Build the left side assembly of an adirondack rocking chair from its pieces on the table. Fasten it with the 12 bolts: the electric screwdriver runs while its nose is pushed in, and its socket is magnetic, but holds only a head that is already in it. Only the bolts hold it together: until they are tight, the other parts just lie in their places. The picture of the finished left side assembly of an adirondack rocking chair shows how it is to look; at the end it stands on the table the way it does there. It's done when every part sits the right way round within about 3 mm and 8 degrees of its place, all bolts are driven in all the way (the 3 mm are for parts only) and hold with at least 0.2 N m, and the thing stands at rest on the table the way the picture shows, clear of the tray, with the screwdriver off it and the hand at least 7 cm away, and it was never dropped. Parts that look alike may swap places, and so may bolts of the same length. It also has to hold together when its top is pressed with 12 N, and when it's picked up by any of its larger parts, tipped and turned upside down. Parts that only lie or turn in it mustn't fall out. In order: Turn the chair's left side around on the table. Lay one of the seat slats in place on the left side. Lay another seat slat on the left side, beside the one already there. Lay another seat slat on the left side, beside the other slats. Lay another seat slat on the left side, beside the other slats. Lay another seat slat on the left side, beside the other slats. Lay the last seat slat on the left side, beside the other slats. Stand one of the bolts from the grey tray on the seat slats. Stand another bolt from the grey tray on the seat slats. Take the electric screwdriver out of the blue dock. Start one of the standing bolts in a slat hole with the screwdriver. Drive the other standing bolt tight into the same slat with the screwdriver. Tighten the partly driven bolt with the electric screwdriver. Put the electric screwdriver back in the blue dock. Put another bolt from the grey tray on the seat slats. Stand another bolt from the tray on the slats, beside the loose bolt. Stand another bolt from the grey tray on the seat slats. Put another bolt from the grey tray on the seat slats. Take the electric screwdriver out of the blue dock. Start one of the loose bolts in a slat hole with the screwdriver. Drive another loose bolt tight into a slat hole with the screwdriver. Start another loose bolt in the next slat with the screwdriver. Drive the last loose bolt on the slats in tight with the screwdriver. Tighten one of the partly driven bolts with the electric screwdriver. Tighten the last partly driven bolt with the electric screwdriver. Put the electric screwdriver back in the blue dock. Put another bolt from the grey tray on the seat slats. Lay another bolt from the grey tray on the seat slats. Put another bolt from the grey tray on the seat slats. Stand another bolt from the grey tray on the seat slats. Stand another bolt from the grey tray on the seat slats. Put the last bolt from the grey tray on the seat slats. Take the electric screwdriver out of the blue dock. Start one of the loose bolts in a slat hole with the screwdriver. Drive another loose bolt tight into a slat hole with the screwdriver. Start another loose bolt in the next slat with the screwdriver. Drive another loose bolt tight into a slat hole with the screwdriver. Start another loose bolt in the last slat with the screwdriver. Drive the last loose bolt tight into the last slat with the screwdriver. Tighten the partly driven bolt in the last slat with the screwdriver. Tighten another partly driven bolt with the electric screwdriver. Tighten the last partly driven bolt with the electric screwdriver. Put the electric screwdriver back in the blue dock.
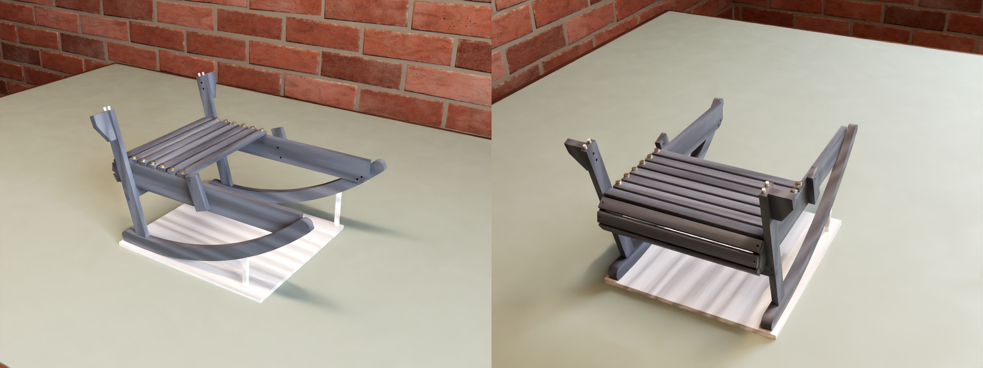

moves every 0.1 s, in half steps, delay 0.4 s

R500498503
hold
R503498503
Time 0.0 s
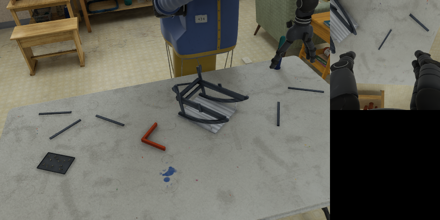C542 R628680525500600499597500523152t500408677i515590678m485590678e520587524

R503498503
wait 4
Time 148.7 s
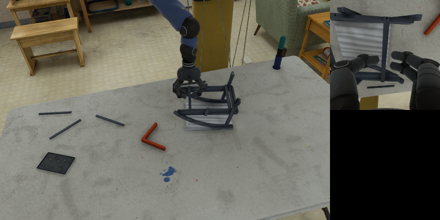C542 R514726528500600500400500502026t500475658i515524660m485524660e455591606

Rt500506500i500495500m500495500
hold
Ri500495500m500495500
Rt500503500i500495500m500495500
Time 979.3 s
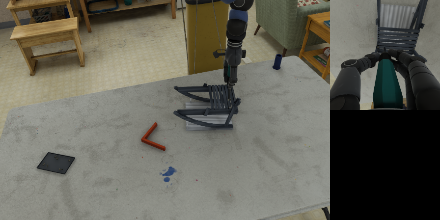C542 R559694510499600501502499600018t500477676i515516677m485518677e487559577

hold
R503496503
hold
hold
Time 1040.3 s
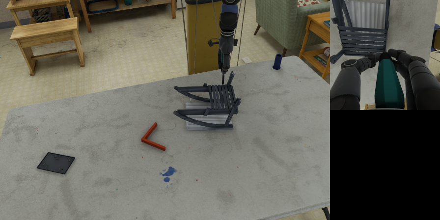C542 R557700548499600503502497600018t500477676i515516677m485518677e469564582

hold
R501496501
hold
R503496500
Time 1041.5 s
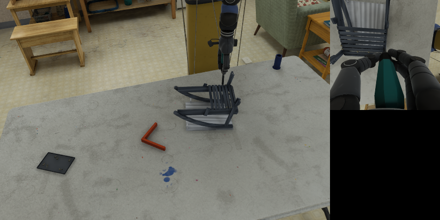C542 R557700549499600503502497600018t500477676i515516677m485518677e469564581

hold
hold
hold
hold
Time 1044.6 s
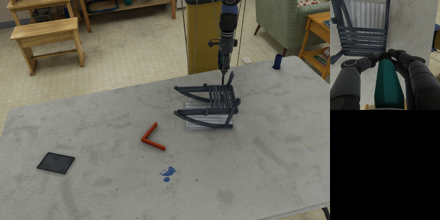C542 R557701549499600503502497600017t500477676i515516677m485518677e470564581

R500504506
R502504504
hold
hold
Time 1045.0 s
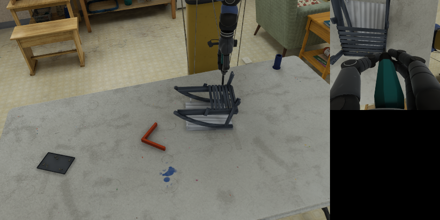C542 R557701549499600503502497600017t500477676i515516677m485518677e469564581

hold
hold
R502504504
hold
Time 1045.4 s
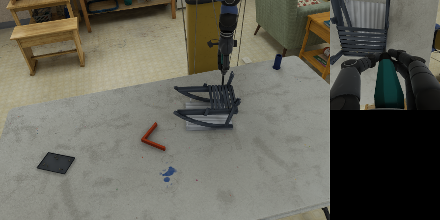C542 R557701549500600503502497600017t500477676i515516677m485518677e469564581

hold
hold
hold
hold
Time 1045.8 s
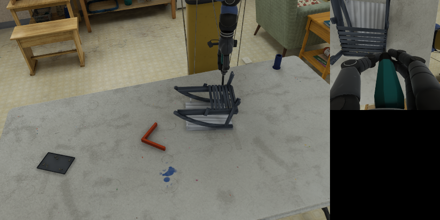C542 R557701549500600503502497600017t500477676i515516677m485518677e469565581

R500504503
R502504504
hold
hold
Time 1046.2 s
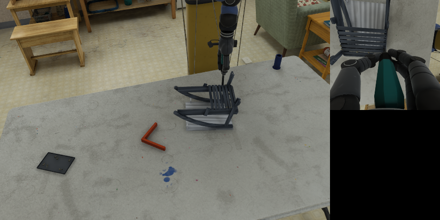C542 R557701549499600503502497600017t500477676i515516677m485518677e469565581

hold
hold
hold
hold
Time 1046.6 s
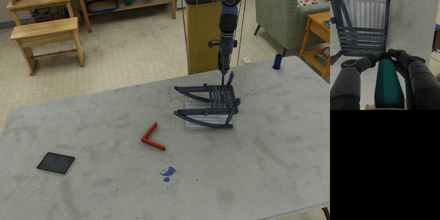C542 R557702549499600503502497600017t500477676i515516677m485518677e469565581

R502504504
hold
R502504504
hold
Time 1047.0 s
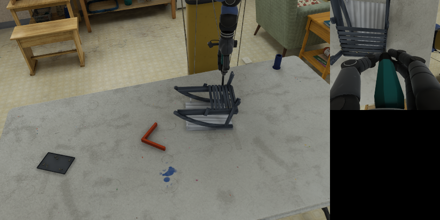C542 R557702549499600503502497600017t500477676i515516677m485518677e470565581

hold
R502504504
hold
hold
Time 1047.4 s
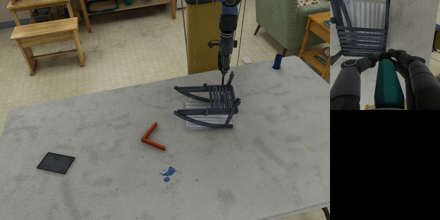C542 R557702549499600503502497600017t500477676i515516677m485518677e470565581

hold
hold
R500504503i500485494
R500504503500502500500
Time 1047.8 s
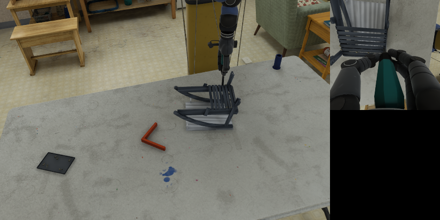C542 R557702549499600503502497600017t500477676i515516677m485518677e470565581

hold
hold
hold
hold
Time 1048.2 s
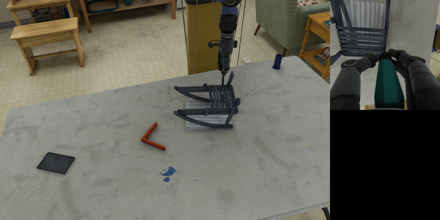C542 R557702549499600503501497600018t500477676i515516677m485518677e470565581

hold
hold
hold
hold
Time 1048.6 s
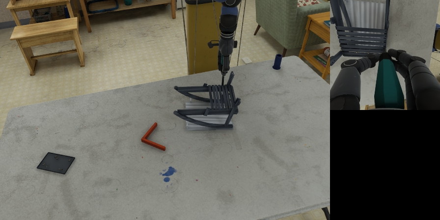C542 R557702549499600503502497600018t500477676i515516677m485518677e470565581

hold
hold
hold
hold
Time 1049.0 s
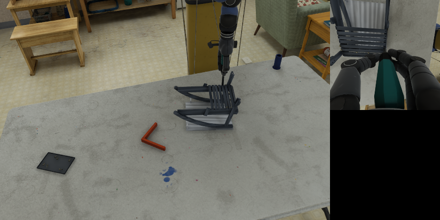C542 R557702549499600503502497600018t500477676i515516677m485518677e470565581

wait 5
R502500504
R501496501503500500500
R500496489514500500500
R499500475530500501500
R501504467538500500500
R502508466540500502500
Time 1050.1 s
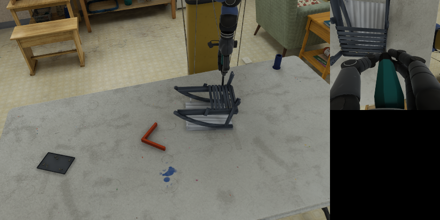C542 R557702549499600503502497600018t500477676i515516677m485518677e470565581

R502510466540500502500
R502512469538500500500
R502506480524500501500e590522486
R501500496
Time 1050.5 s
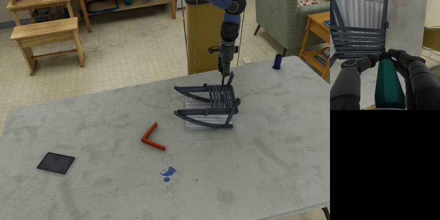C542 R557702543500597525502475597018t500477676i515516677m485518677e477567579

Re520496497
hold
Rm500482493
hold
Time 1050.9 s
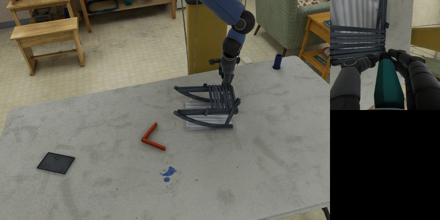C542 R557704538501589546502454589018t500477676i515516677m485518677e495573574

hold
hold
hold
hold
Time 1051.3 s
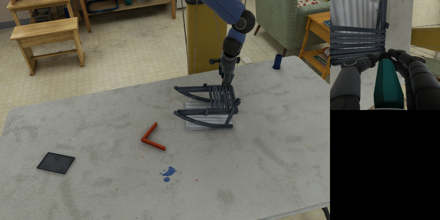C542 R557704538500589546502454589018t500477676i515516677m485518677e497572574

hold
hold
hold
hold
R502498504
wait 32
R501494501
R501492501
R504486496494500500500t500521491
R505480489490500499500
R508476483486500500500
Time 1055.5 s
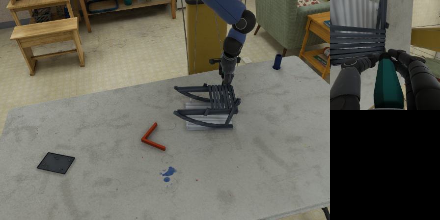C542 R557704538500589546502454589018t500477676i515516677m485518677e497572574

R509476479480500501500
R513476471473500499500
R515476467469500501500
R516474466466500501500
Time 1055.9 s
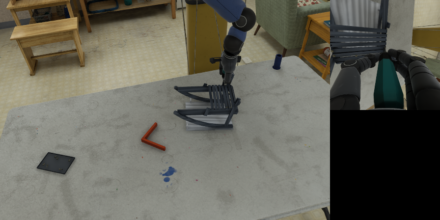C542 R557703536500590544502456590018t500477676i515516677m485518677e495570574

R517476467467500499500
R516478471473500499500
R514482477479500499500
R509486484484500499500
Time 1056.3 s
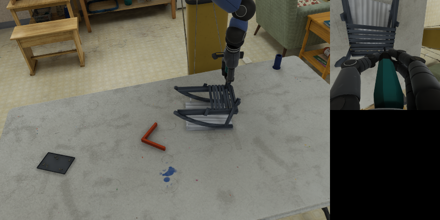C542 R560698529499597526502474597018t500477676i515516677m485518677e490565576

R505492494492500500500
R503494500494500500500
hold
hold
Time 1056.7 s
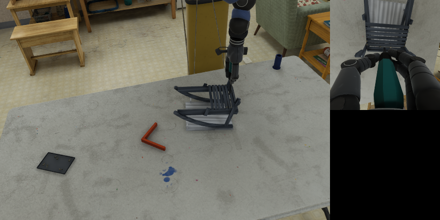C542 R563695521499600506502494600018t500477676i515516677m485518677e486561577

hold
Rm500483493
hold
hold
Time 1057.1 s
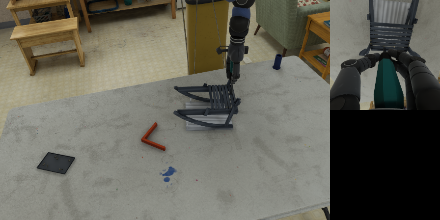C542 R563694520499600501502499600018t500477676i515516677m485518677e485560577

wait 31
R501496501
R500502503
R500508503e511510497
R499516501
R499520501
R499518501
R499512501
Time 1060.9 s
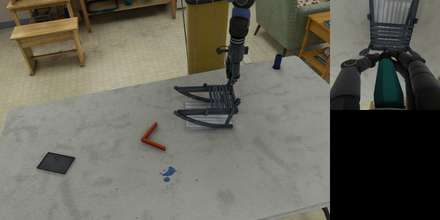C542 R563694520499600501502499600018t500477676i515516677m485518677e485560577

R500506503
R502502504
R502502504
R502502504
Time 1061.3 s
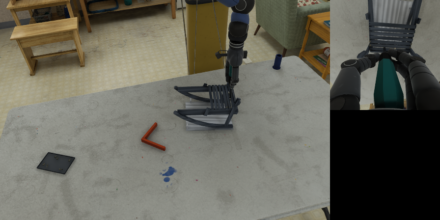C542 R563699520499600502502498600018t500477676i515516677m485518677e486563577

R502502504
R500504503
R500504503
R500504503
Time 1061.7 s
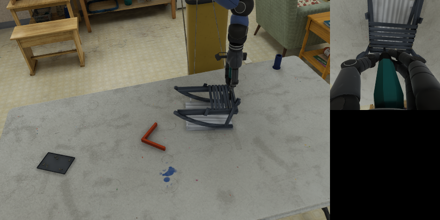C542 R562702519499600501502499600018t500477676i515516677m485518677e486564577

hold
hold
R502502504t500521491
hold
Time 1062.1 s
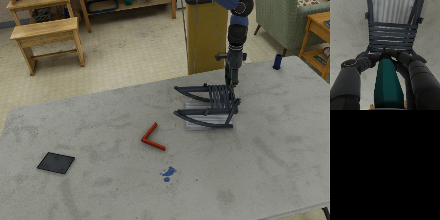C542 R562702519499600501502499600018t500477676i515516677m485518677e486565577

hold
hold
hold
hold
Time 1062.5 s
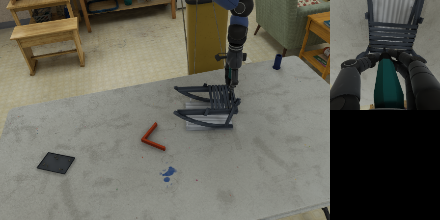C542 R562702519499600501502499600018t500477676i515516677m485518677e486565577

hold
hold
hold
hold
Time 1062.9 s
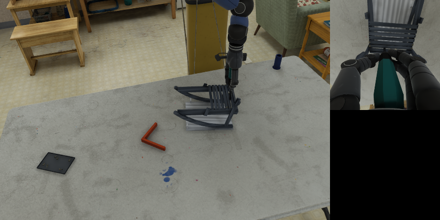C542 R562702519499600501502499600018t500477676i515516677m485518677e486565577

hold
hold
Rm500483494
R500500503
